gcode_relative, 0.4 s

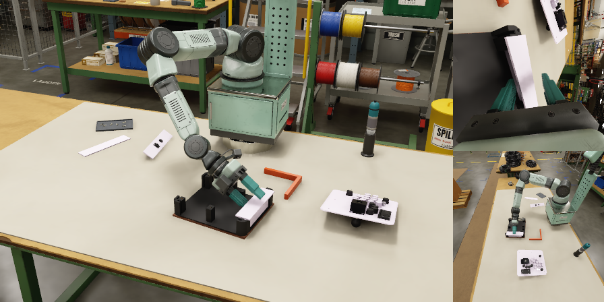R 483 170 64, 12 82 -56, 8 55 83, 54. Camera 1645 509 829, -84 -31 -45, -34 94 0

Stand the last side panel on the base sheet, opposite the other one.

G91 G1 X0.7 Y-0.8 Z-0.5 A7.9 B-1.6 C-0.2 S54.1
